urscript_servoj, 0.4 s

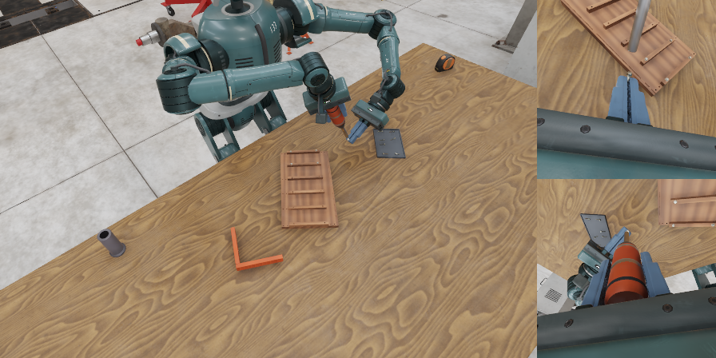R joints 114 26 -102 98 -58 61 -80, 440 23 253, 0 47 -88, -57 -72 -38, 36. L joints 70 59 -87 104 -52 47 -70, 435 120 95, 0 -81 -58, -100 0 0, 2. Torso joints 321. Base. Camera 920 -545 851, -54 36 -76, 62 78 -7
servoj([1.9857, 0.4568, -1.7743, 1.7044, -1.0040, 1.0617, -1.3900]) # right
rq_move(171) # right
servoj([1.2226, 1.0335, -1.5108, 1.8103, -0.9090, 0.8248, -1.2207]) # left
rq_move(251) # left
set_torso([0.321])
set_base([0.000, 0.000, 0.0000])

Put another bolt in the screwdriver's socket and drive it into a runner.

servoj([1.9867, 0.4586, -1.7730, 1.7054, -1.0028, 1.0618, -1.3902]) # right
rq_move(255) # right
servoj([1.2436, 1.0242, -1.5073, 1.8163, -0.9159, 0.8293, -1.1885]) # left
rq_move(255) # left
